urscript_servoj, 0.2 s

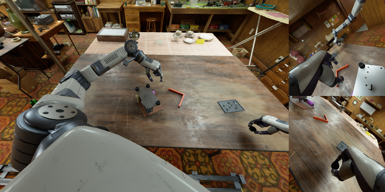R joints 45 43 -31 54 90 -75 -62, 620 -381 57, -6 13 -99, 60 79 7, 12, tips 15 28 124, 16 65 125, 7 45 62, -10 43 56, -22 42 51. L joints 45 55 -37 93 116 -72 -59, 526 217 212, 3 -36 -93, -14 92 -36, 29, tips 15 -16 124, 15 -77 125, 6 -44 74, -10 -40 66, -21 -39 60. Torso joints 682. Base. Head 32 52. Camera 114 40 626, 52 33 -79, 53 -85 0
servoj([0.7915, 0.7570, -0.5414, 0.9473, 1.5769, -1.3034, -1.0772]) # right
rq_move(222) # right
set_thumb([0.015, 0.028, 0.124]) # right
set_index([0.016, 0.065, 0.125]) # right
set_middle([0.007, 0.045, 0.062]) # right
set_ring([-0.010, 0.043, 0.056]) # right
set_little([-0.022, 0.042, 0.051]) # right
servoj([0.7874, 0.9554, -0.6517, 1.6250, 2.0208, -1.2615, -1.0343]) # left
rq_move(177) # left
set_thumb([0.015, -0.016, 0.124]) # left
set_index([0.015, -0.077, 0.125]) # left
set_middle([0.006, -0.044, 0.074]) # left
set_ring([-0.010, -0.040, 0.066]) # left
set_little([-0.021, -0.039, 0.060]) # left
set_torso([0.682])
set_base([0.000, 0.000, 0.0000])
set_head([0.5640, 0.9121])

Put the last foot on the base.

servoj([0.7703, 0.7901, -0.5321, 1.0466, 1.6918, -1.3420, -0.9072]) # right
rq_move(255) # right
set_thumb([0.017, 0.043, 0.120]) # right
set_index([0.018, 0.051, 0.120]) # right
set_middle([0.007, 0.044, 0.063]) # right
set_little([-0.021, 0.041, 0.052]) # right
servoj([0.6971, 0.9558, -0.5780, 1.7028, 2.1440, -1.1959, -1.0593]) # left
set_index([0.015, -0.076, 0.125]) # left
set_torso([0.681])
set_base([0.000, 0.000, 0.0002])
